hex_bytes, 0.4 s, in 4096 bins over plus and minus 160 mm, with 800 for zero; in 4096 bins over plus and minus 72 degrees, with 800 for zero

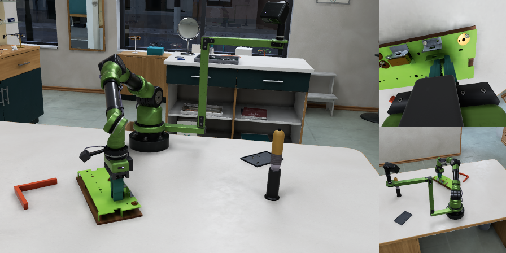R -193 570 1081, 0 100 0, 43 0 -90, 10. Camera 612, 1 31 95, 100 -4 0

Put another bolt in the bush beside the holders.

8027FC79E800800800E43
